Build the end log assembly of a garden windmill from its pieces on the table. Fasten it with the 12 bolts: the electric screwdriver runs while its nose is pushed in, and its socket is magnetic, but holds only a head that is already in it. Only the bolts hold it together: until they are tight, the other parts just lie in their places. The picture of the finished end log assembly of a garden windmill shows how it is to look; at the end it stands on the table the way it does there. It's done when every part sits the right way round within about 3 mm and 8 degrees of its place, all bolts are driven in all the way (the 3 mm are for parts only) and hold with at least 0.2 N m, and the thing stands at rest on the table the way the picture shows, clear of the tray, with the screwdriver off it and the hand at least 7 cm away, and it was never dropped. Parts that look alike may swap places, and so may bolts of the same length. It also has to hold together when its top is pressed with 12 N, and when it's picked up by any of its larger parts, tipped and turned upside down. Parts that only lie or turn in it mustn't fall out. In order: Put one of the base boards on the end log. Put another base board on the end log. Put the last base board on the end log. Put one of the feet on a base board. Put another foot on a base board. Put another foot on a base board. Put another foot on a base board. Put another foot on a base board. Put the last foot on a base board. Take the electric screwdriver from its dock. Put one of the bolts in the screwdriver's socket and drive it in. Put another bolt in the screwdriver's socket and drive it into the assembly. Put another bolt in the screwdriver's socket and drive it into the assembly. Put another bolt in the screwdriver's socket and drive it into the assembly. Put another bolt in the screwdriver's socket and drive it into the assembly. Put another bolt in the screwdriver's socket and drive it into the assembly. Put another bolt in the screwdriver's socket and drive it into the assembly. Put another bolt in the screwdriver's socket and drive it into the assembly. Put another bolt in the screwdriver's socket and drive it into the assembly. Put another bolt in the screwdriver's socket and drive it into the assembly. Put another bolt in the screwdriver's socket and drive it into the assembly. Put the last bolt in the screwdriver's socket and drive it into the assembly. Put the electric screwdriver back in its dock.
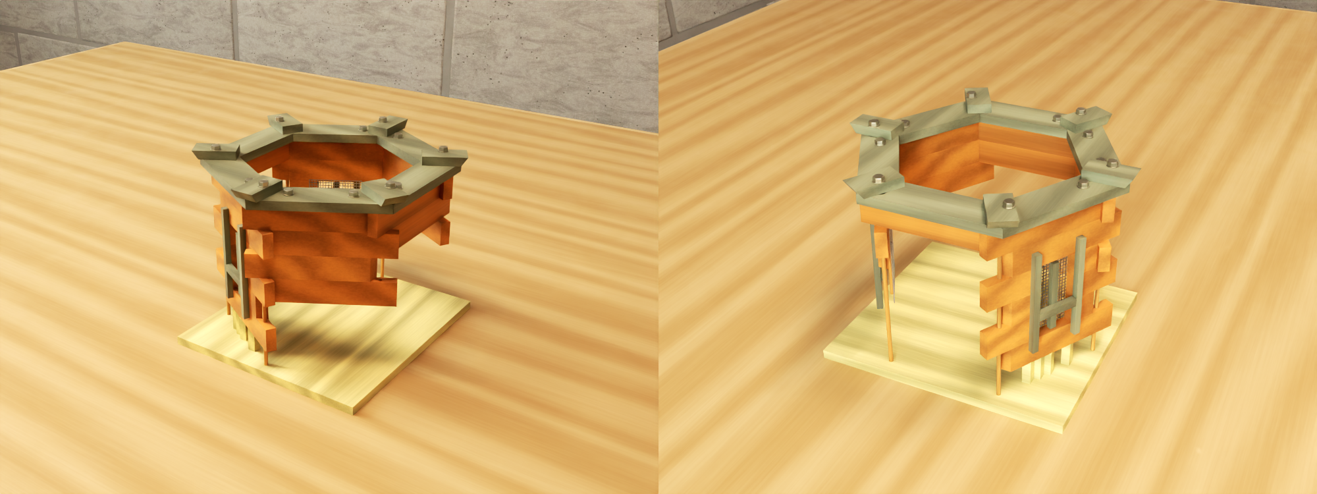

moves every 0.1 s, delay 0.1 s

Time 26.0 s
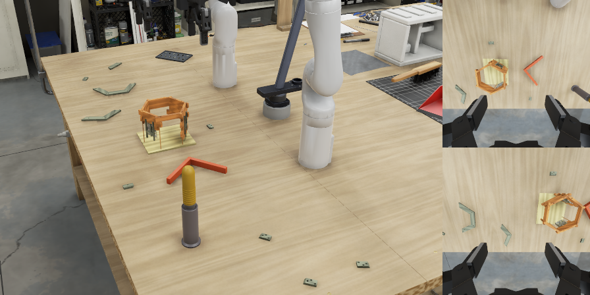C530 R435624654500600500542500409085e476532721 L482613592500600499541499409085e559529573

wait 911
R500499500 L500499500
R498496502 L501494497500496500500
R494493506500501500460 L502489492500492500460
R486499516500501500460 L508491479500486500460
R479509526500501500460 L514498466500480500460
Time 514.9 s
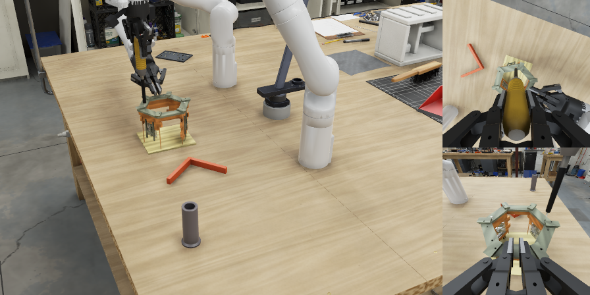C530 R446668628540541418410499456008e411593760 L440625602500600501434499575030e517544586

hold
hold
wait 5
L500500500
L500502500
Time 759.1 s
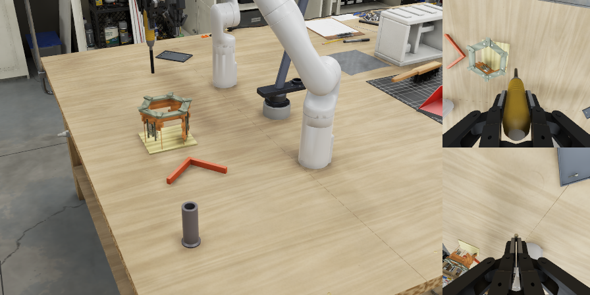C530 R453664766509589455566529569001e487537764 L443615639500600501448499585030e511551603

R506488461490475510500
R505490461490476511500e506498497
R505492460489476511500
R503494459489477511500
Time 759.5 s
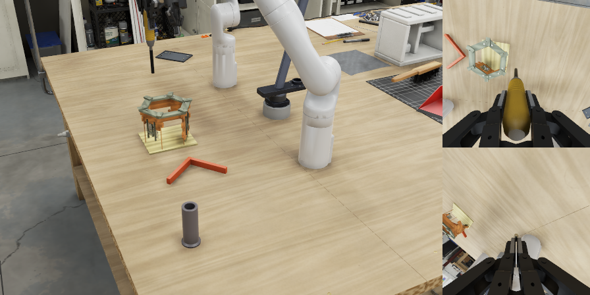C530 R456658750514584448532546583001e489535761 L443615639500600501448499585030e511551603

R501495458489477511500
R500497458488477512500
R499498458487478513500
R498499459487479514500
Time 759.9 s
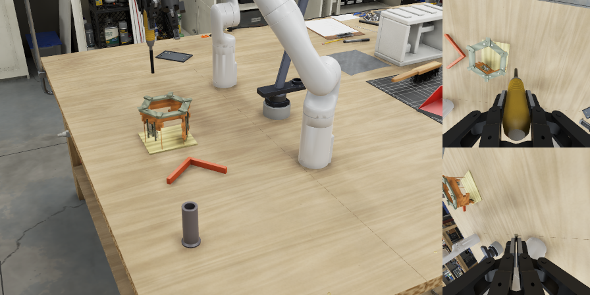C530 R456656732521578441494561579001e488535761 L443615639500600501448499585030e511551603

R496500459487479514500e489508517
R494502460487479514500
R493503460487480514500
R492505459486481515500
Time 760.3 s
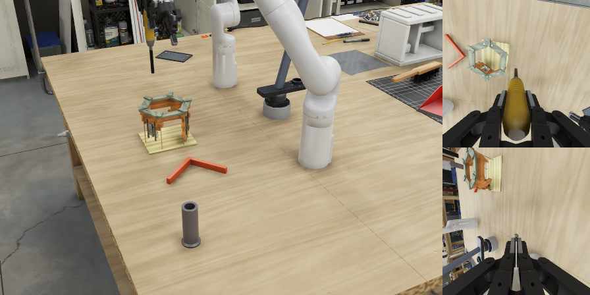C530 R454657714526571435458569559001e483538767 L443615639500600501448499585030e511551603

R492506459485481516500
R491506459485482516500
R489504460485483516500
R489505461485483517500
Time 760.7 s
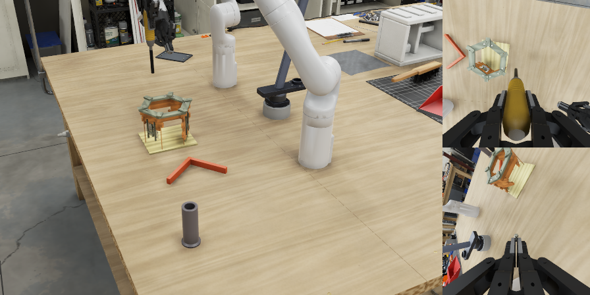C530 R451659697531563429430565528001e470547778 L443615639499600501448499585030e512551603

R489508461485483518500
R488509461484484518500
R486509461484485517500
R485509462484486517500
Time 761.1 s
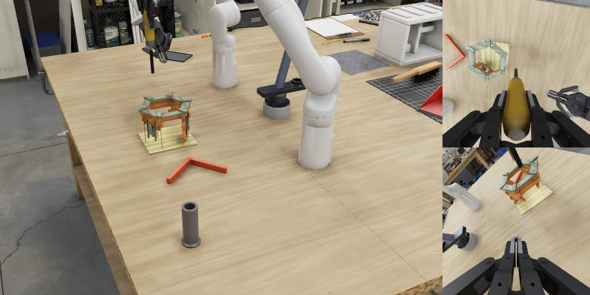C530 R446662680535555424412547494001e452562785 L443615639499600501448499585030e512551603

R484509462484486518500
R484510463484487518500
R485511462484488517500
R489508462487491513500
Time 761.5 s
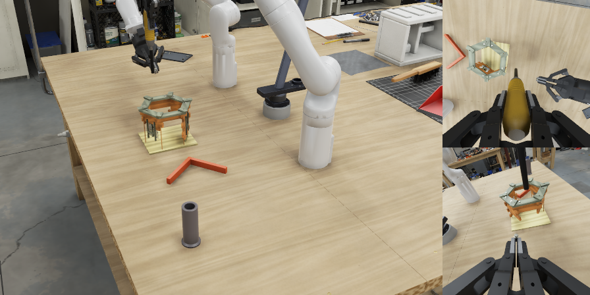C530 R441665666539548421408523469001e433582787 L443615639499600501448499585030e512551603

R494504462492495509500
R501497466496498506500
R507492472
R508491481
